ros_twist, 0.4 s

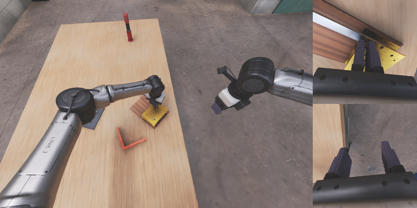R 450 -251 281, 0 0 -100, 46 -89 0, 60. L 579 21 56, 0 0 -100, -35 -94 -1, 6. Base. Head 2 62. Camera 224 2 706, 47 2 -88, 3 -100 0

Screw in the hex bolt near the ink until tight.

right_twist: {linear: {x: 0.000, y: 0.000, z: 0.000}, angular: {x: 0.00, y: 0.00, z: 0.00}}
right_gripper: {position: 0.060}
left_twist: {linear: {x: -0.001, y: -0.001, z: 0.001}, angular: {x: 0.00, y: 0.00, z: -0.12}}
left_gripper: {position: 0.014}
cmd_vel: {linear: {x: 0.000, y: 0.000}, angular: {z: 0.000}}
head: {pan: 0.00, tilt: 0.00}
